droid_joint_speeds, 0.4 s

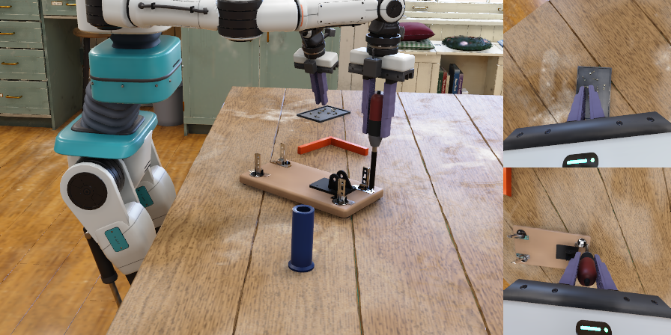R joints 90 25 -88 51 -92 91 -28, 619 -240 169, 1 0 -100, 82 -58 0, 33. L joints 82 59 -103 93 -116 74 -76, 506 426 45, 17 30 -94, 88 -48 0, 9. Torso joints 357. Base. Camera 485 -1640 619, -9 93 -36, 100 10 1

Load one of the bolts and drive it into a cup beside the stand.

[-0.01, -0.01, 0.00, -0.03, 0.00, -0.01, -0.02, 1.00, 0.00, 0.00, 0.00, 0.00, 0.00, 0.00, 0.00, 0.92, 0.000, 0.000, 0.000, 0.000]
